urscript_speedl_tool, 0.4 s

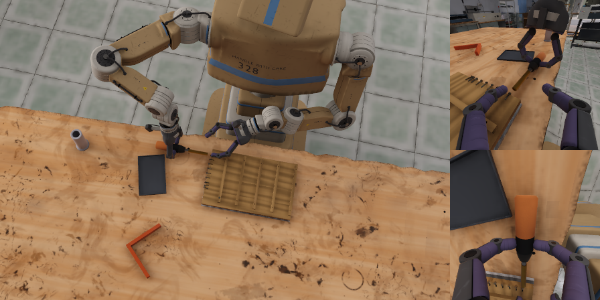R -140 1723 683, 8 98 -15, 21 13 97, 23, tips 0 -20 130, 0 20 130. L -9 1694 689, -89 36 -27, -30 -1 95, 60, tips 0 38 146, 0 -38 146. Base. Camera 1742, 2 93 37, 100 -2 0

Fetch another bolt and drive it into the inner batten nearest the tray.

speedl(in_tool([-0.003, -0.001, 0.001, 0.00, 0.00, 0.00]), a=5) # right
rq_move(237) # right
set_thumb([0.000, 0.000, 0.000]) # right
set_index([0.000, 0.002, 0.002]) # right
speedl(in_tool([-0.007, 0.002, -0.002, 0.00, 0.00, 0.00]), a=5) # left
rq_move(135) # left
set_thumb([0.000, 0.000, 0.000]) # left
set_index([0.000, 0.000, 0.000]) # left
set_base([0.000, 0.000, 0.000])
